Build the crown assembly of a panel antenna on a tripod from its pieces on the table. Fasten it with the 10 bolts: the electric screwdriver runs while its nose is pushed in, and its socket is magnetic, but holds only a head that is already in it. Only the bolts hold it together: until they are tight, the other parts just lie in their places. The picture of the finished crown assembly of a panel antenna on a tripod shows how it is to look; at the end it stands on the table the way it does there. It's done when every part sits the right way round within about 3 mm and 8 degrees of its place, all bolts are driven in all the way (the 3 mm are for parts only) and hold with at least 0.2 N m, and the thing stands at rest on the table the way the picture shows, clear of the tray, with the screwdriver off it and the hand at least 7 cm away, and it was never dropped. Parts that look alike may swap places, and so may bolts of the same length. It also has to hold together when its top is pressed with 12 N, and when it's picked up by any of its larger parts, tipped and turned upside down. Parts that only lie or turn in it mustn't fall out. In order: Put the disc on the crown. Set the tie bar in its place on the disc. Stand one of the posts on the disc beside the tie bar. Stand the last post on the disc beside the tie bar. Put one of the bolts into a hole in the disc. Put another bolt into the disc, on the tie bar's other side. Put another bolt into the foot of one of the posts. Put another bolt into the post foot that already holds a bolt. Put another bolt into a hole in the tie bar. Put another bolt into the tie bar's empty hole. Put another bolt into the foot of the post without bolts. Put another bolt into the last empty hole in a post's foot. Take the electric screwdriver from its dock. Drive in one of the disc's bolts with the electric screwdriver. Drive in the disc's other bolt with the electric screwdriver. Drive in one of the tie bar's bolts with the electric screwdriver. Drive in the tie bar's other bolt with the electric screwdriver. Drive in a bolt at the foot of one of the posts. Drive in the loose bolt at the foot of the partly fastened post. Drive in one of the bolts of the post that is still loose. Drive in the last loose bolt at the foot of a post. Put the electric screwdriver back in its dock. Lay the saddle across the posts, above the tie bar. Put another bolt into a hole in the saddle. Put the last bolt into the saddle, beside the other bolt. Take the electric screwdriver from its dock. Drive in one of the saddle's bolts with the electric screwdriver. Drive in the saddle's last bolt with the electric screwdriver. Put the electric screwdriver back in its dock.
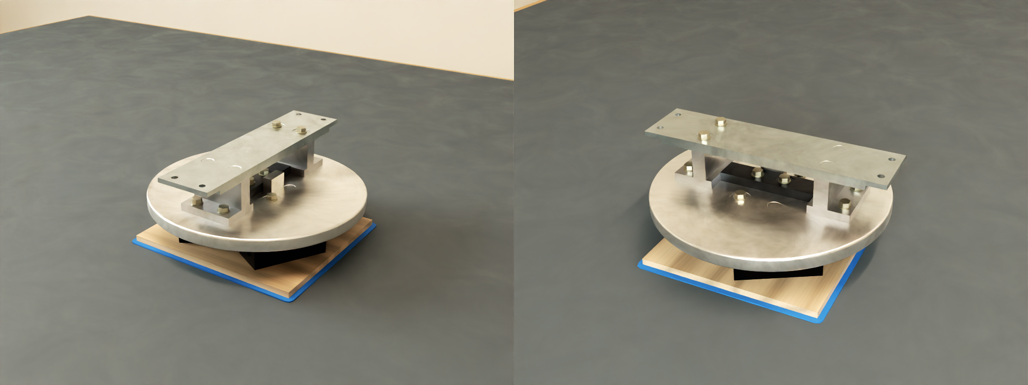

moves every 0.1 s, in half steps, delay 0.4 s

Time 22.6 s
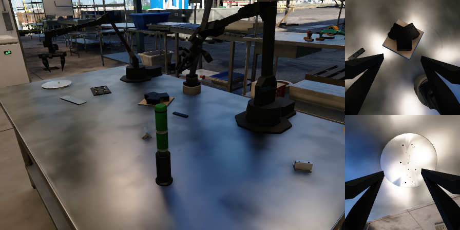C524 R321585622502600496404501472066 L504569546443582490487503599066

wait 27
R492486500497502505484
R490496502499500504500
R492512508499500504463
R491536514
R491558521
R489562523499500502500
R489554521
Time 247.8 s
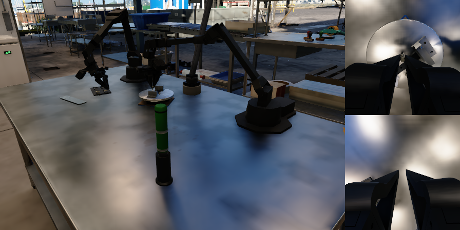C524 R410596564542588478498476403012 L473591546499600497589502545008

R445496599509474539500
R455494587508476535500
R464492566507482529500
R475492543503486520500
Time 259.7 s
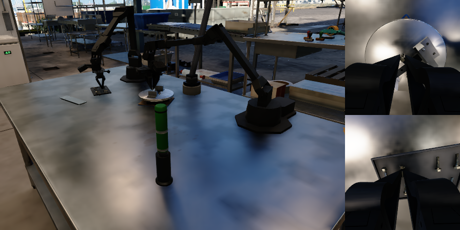C524 R393607600502600497532496405003 L472593546499600497589502545008

L505498505
L507498504
L505494505
L506490507
L508490506500502498500
hold
L510490506
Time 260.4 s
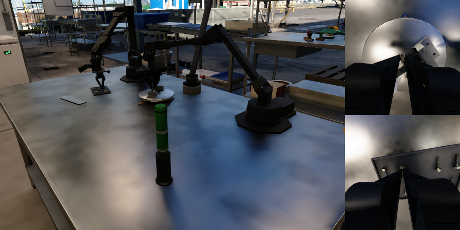C524 R393607600502600497532496405003 L473594546500600496589502545008

hold
hold
hold
hold
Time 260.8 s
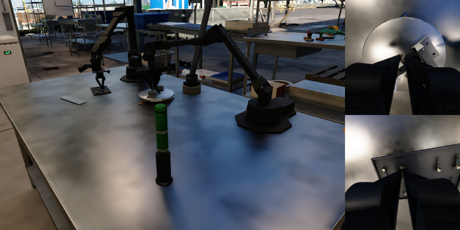C524 R393607600502600497532496405003 L473594546501600496589501545008

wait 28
L506492507
L501494504
L497496503500500502500
hold
hold
hold
hold
hold
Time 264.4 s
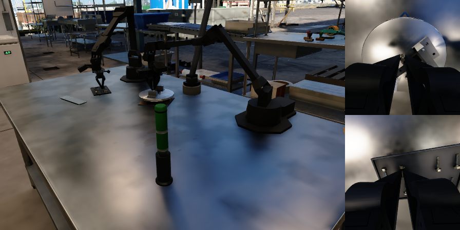C524 R393607600502600497532496405003 L473594546501600496589501545008

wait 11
L497490503503500503514
L497490503503500503505
hold
hold
R497492497 L497478503
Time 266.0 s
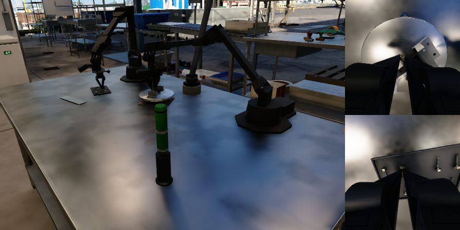C524 R393607600502600497532496405003 L473595546501600496589501545008

R494474493497500503500 L495450503503500505500
R495458487494502501500 L492420500506500509500
R503450469493506496500 L486400491506502509500
R512450446489512488500 L476386475507508511505
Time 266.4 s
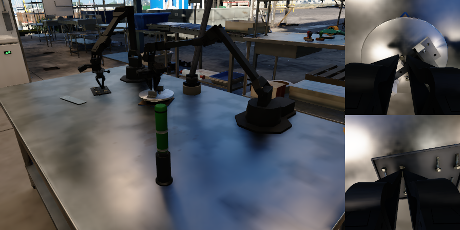C524 R393607600502600497532496405003 L473595546501600496589501545013

R527462422487518478500 L463380447507512511500
R537470403485522471500 L453382423507516511503
R544478393486526466500 L449382405507518511500
R549478388485526464500 L451382397504520509500
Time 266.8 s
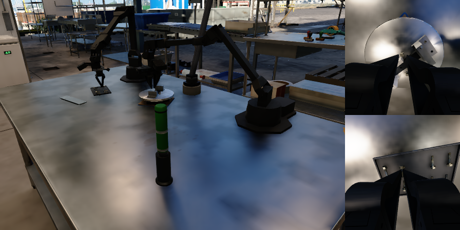C524 R394603599505600497530495405003 L473590546501600495590501544013

R551474385487524462500 L457382397504522509500
R553472385486522460500 L466384399504522509500
R555468386486520460500 L473392406504520509500
R560466387486520460500 L480400414504518509500
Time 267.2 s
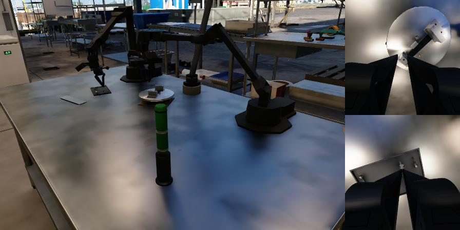C524 R400600585520597489515485402003 L467579534501600496594501534017

R562464389488518458500 L488414433503514512504
R562460389488518458500 L493428454
R562456391489516455500 L498440476
R563450393489514455500 L500444490502502510497
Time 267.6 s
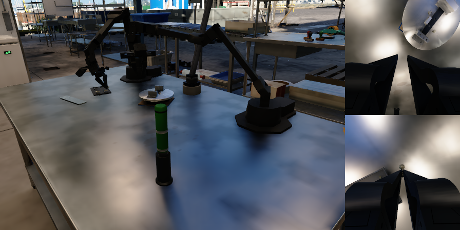C524 R409597568539590480498478402003 L461568518501600496598500521017

R566448396489512455500 L501448496
R567446400489510455500
R568446404489510453500
R567442408491508453500
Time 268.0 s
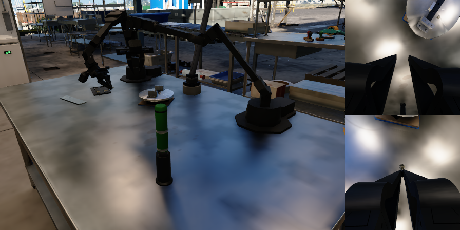C524 R419592551557577471483477404003 L460564510500600496599500516021

R564440413491506453500
R563436417491504453500
R562434422491502453500
R562432424491502453500
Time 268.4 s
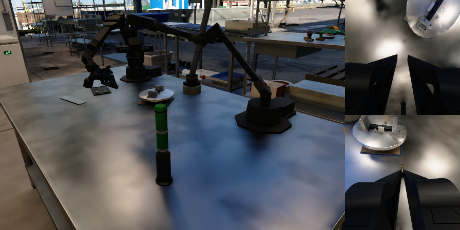C524 R430586536572560465471480406003 L460563510500600496599501516018

R559430428491500453500
R560432434491500453500
R564440440492500459500
R565452445492500467500
